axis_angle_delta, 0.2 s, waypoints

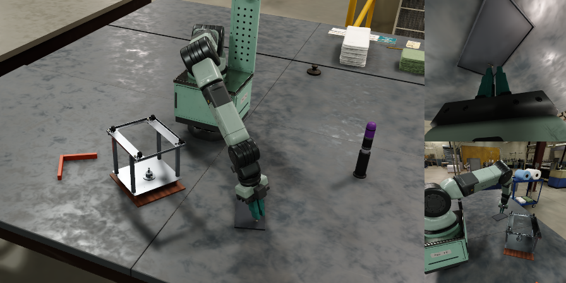R 471 358 39, -6 27 -96, -88 44 17, 10. Camera 1627 649 1026, -79 -31 -53, -39 92 4

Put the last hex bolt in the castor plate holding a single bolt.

position: 0.1 -0.2 0.0; rotation: -0.32 0.08 -0.94 40.6
